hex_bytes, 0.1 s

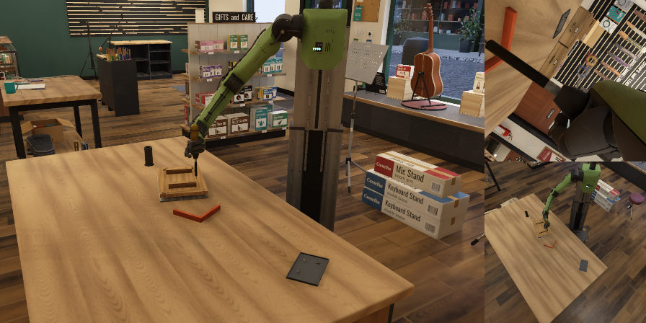R -226 536 1579, -63 5 -78, 78 4 -63, 0, tips 35 65 102, 20 39 66, 5 38 66, -10 36 60. Base. Camera 750, 0 34 94, 100 -1 0

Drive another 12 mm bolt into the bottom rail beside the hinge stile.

7EA836805800800800FFF800800800800800800800800800800800800800800803
